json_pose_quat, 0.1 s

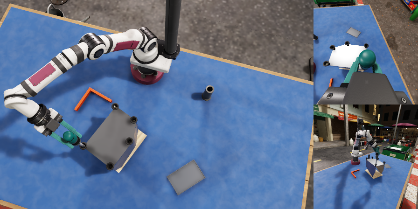R 477 -108 341, 20 61 -77, 95 -31 1, 34. Camera 560 228 1307, -29 -10 -95, -29 96 -1
{"arm": {"position": [0.477, -0.108, 0.341], "rotation": [0.197, -0.760, -0.554, -0.278], "gripper": 0.034}}

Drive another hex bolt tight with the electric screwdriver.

{"arm": {"position": [0.477, -0.108, 0.340], "rotation": [0.199, -0.760, -0.553, -0.277], "gripper": 0.024}}
